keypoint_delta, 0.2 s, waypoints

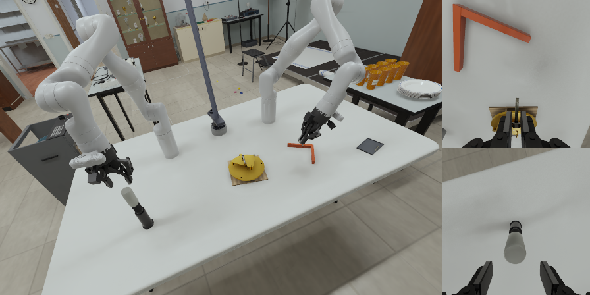R -418 473 467, 0 100 0, -99 0 -11, 60. L 294 597 744, -48 88 -5, 9 0 -100, 10. Camera 749, -9 63 78, 99 14 0

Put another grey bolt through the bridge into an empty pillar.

R500500500 L462512489467481517471481496
